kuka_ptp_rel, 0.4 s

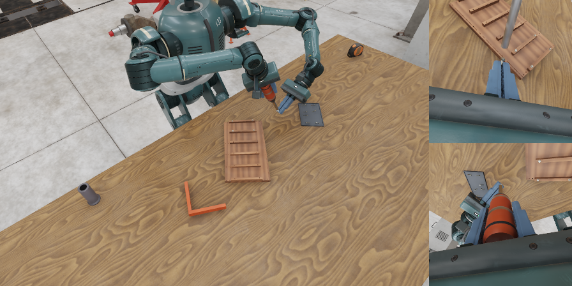R joints 114 26 -102 98 -58 61 -80, 440 23 253, 0 47 -88, -57 -72 -38, 36. L joints 71 59 -86 104 -52 48 -68, 437 115 104, 0 -81 -58, -100 0 0, 2. Torso joints 321. Base. Camera 920 -545 851, -54 36 -76, 62 78 -7

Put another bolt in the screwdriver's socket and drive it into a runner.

R: GRIP(0.0)
L: PTP_REL {A1 1.63, A2 -0.77, A3 0.36, A4 0.43, A5 -0.51, A6 0.43, A7 2.56}
L: GRIP(0.2)
